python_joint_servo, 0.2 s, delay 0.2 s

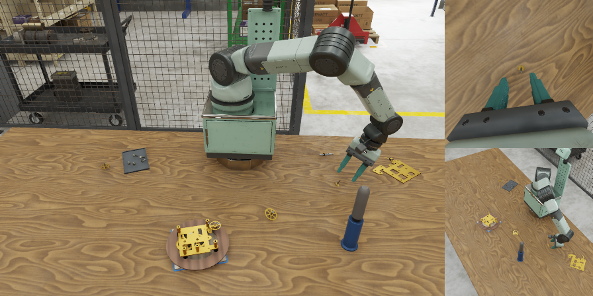R joints -51 67 35 93 -50 61 -42, 150 382 50, 7 -37 -92, -45 -84 31, 46. Camera 1105 63 806, -82 -10 -57, -10 99 -3
arm.servo_j([-0.891, 1.167, 0.606, 1.631, -0.871, 1.060, -0.736])
arm.gripper.move(0.046)

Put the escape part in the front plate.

arm.servo_j([-0.866, 1.201, 0.654, 1.601, -0.878, 1.146, -0.938])
